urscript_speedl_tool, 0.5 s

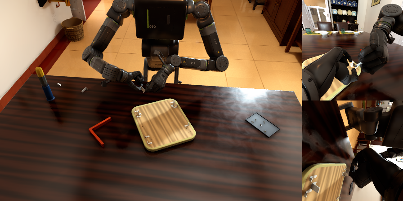R -54 814 963, 67 71 -21, 23 8 97, 0, tips 18 39 106, 19 51 108, 6 45 64, -10 43 56, -22 41 51. L -37 815 957, -70 70 -16, 6 27 96, 13, tips 18 -27 106, 17 -67 107, 7 -44 74, -10 -40 66, -21 -39 60. Base. Camera 943, -1 68 73, 100 1 0

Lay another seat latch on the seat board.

speedl(in_tool([0.000, 0.000, 0.000, 0.00, 0.00, 0.00]), a=5) # right
rq_move(255) # right
set_thumb([-0.002, 0.000, 0.000]) # right
set_index([0.000, -0.002, -0.001]) # right
set_middle([0.000, 0.001, -0.002]) # right
set_ring([0.000, 0.000, 0.000]) # right
set_little([0.000, 0.000, 0.000]) # right
speedl(in_tool([-0.004, 0.000, -0.011, 0.00, 0.00, 0.00]), a=5) # left
rq_move(220) # left
set_thumb([0.000, 0.000, 0.000]) # left
set_index([0.000, 0.000, 0.000]) # left
set_middle([0.000, 0.000, 0.000]) # left
set_ring([0.000, 0.000, 0.000]) # left
set_little([0.000, 0.000, 0.000]) # left
set_base([0.000, 0.000, 0.000])
